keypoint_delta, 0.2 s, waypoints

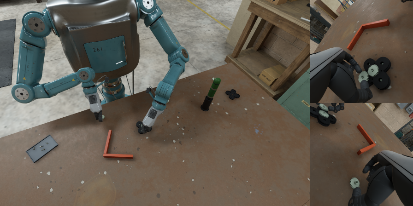R -260 722 470, 0 100 0, 27 0 -96, 26, tips 16 19 106, 16 75 108, 6 44 74. L -8 728 403, -1 100 1, 50 0 87, 12, tips 17 -28 107, 18 -65 108, 6 -45 63. Base. Camera 744, 2 79 61, 100 -3 0

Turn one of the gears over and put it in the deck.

R500500500501500496499500504t500500500i500499500m500500500 L500501500494501489506501510t501494498i501506498m500500501 B500500500
